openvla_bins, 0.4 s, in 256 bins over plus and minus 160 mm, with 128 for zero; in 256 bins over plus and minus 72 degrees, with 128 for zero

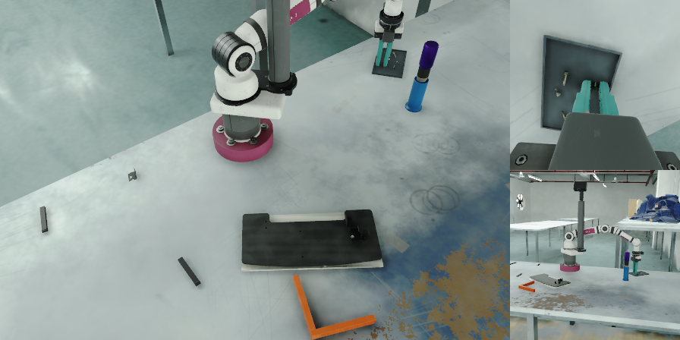R 416 -355 1383, 6 64 76, -98 -11 17, 12. Camera 857, -6 -65 -76

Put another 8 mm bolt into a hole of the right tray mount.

128 127 127 128 128 128 1
